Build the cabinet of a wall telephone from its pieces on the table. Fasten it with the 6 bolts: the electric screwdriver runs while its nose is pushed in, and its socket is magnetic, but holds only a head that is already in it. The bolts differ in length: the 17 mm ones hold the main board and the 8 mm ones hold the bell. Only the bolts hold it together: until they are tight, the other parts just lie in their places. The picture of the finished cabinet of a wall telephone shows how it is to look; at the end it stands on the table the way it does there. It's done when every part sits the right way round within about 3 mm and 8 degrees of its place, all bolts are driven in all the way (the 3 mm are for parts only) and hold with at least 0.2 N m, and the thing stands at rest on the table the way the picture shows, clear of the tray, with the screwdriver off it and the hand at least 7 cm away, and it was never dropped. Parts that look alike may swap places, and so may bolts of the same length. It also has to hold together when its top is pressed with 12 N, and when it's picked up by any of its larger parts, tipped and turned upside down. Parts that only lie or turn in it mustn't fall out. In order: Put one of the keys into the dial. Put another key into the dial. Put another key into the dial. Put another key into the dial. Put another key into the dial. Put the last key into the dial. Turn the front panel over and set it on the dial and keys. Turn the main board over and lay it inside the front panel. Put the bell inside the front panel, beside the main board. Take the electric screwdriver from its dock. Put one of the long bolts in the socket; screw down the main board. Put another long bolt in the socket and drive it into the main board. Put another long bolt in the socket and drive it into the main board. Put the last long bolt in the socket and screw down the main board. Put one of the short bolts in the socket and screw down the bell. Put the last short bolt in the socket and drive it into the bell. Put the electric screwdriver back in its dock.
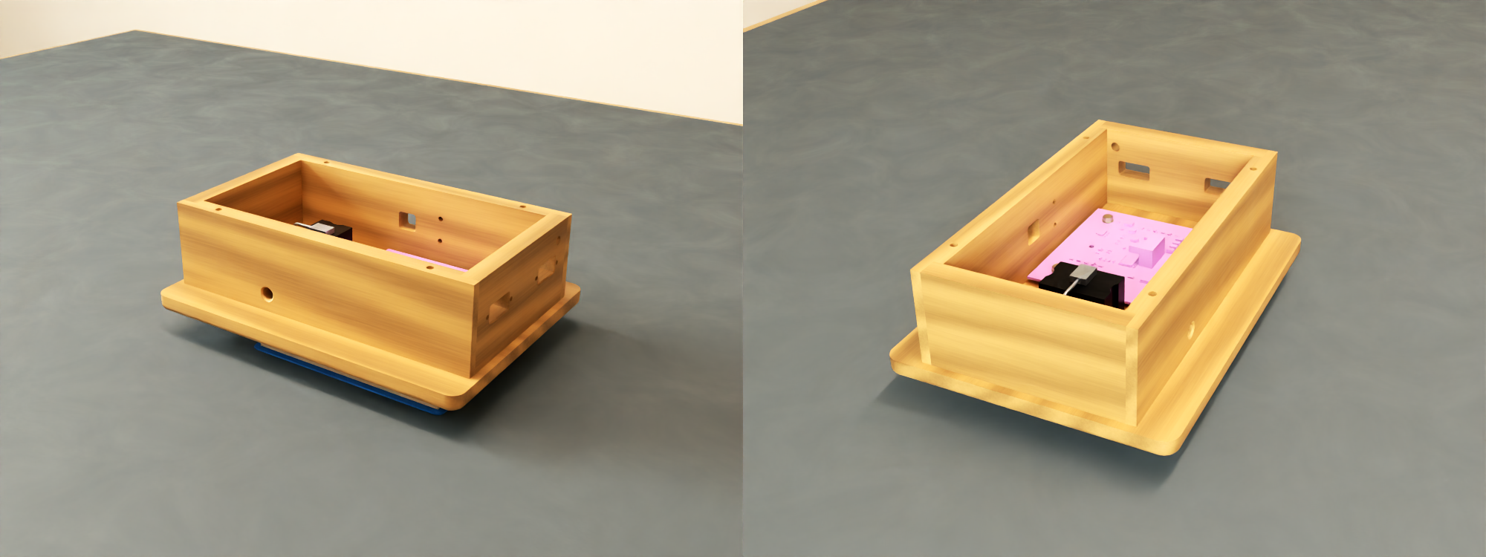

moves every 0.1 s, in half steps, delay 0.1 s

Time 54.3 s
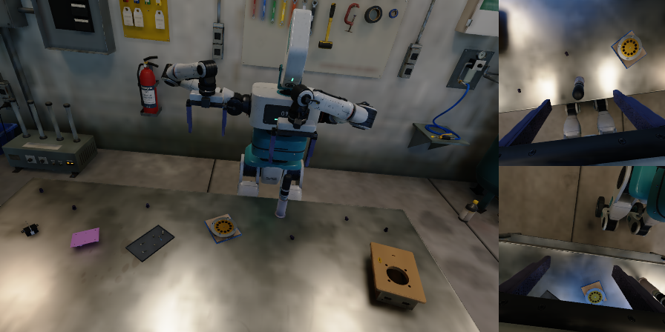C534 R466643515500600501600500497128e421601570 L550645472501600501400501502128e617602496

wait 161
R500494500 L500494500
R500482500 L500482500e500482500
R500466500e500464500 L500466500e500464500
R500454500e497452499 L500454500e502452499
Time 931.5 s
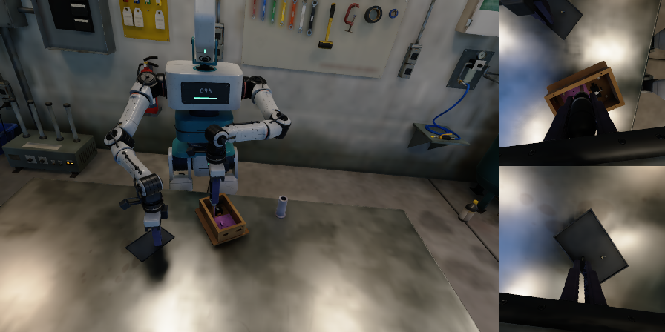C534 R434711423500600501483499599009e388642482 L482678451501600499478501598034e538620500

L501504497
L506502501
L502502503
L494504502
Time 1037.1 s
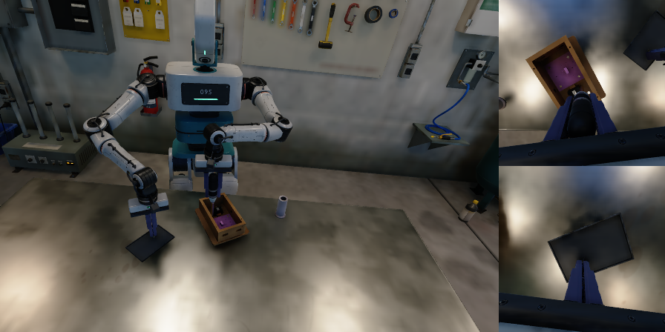C534 R425714436500600499409500459002e370633483 L480681459500600501401500486034e541625501

hold
hold
hold
hold
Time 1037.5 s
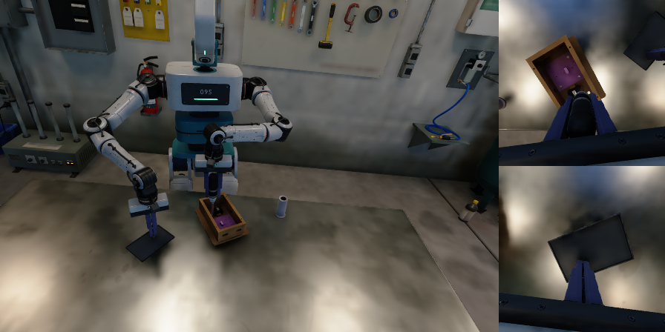C534 R425714436500600499409500459002e370633483 L480681459500600501401500486034e541625501

hold
hold
hold
hold
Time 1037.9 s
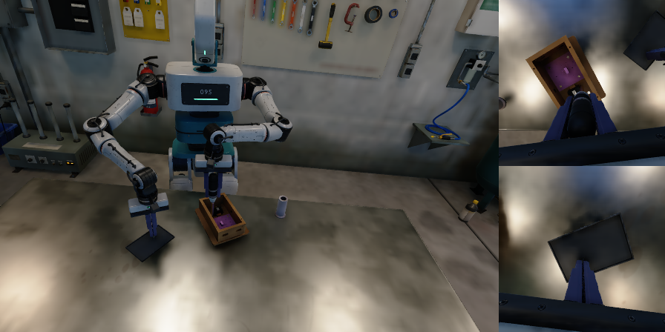C534 R425714436500600499409500459002e370633483 L480681459500600501401500486034e541625501

hold
hold
hold
hold
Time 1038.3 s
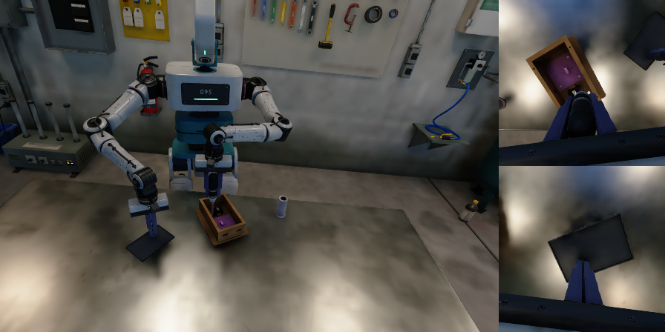C534 R425714436500600499409500459002e370633483 L480681459500600501401500486034e541625501

hold
hold
hold
hold
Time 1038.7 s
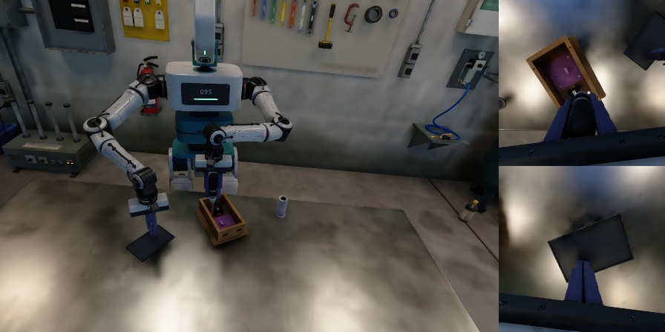C534 R425714436500600499409500459002e370633483 L480681459500600501401500486034e541625501

hold
hold
hold
hold
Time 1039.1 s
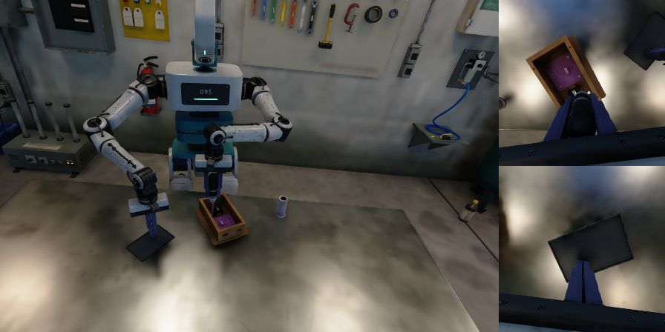C534 R425714436500600499409500459002e370633483 L480681459500600501401500486034e541624501

hold
hold
hold
hold
